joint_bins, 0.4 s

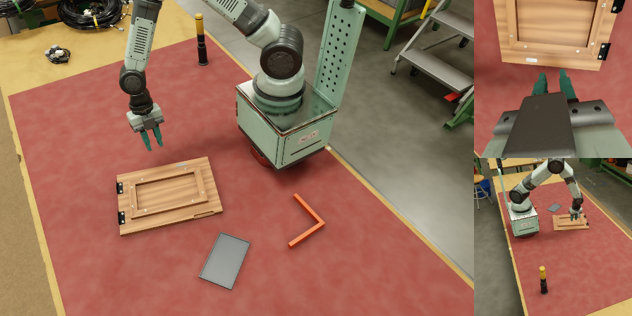R joints 40 44 23 117 -7 26 -106, 394 -136 885, 1 23 -97, 100 -1 1, 27. Camera 552 655 1690, -33 -57 -76, -86 51 -1

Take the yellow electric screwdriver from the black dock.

163 99 118 154 150 119 148 87
